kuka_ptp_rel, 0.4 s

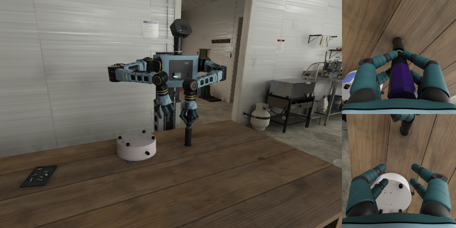R joints 74 68 -77 108 -87 85 -152, 444 -272 962, -4 19 -98, 98 18 -1, 50, tips 19 -33 131, 19 33 131, -19 33 131, -19 -33 131. L joints 84 -8 -98 68 -96 80 113, 444 -121 910, 5 -1 -100, 81 59 3, 7, tips 19 13 127, 19 -10 126, -19 -9 125, -19 11 126. Torso joints 725. Base. Camera 1413 -734 1320, -85 43 -30, 45 89 2

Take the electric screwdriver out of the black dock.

R: PTP_REL {A1 0.01, A2 -0.08, A3 0.01, A4 -0.17, A5 0.01, A6 0.02, A7 -0.08}
R: GRIP(50.4)
L: PTP_REL {A1 -0.48, A2 -0.39, A3 -0.30, A4 -0.89, A5 -0.22, A6 -0.40, A7 -0.40}
L: GRIP(35.9)
L: SET_thumb({thumb_x 0.1, thumb_y 15.8, thumb_z 5.8})
L: SET_index({index_x 0.0, index_y -27.0, index_z 10.3})
L: SET_middle({middle_x 0.0, middle_y -27.5, middle_z 10.3})
L: SET_ring({ring_x 0.0, ring_y 26.8, ring_z 11.2})
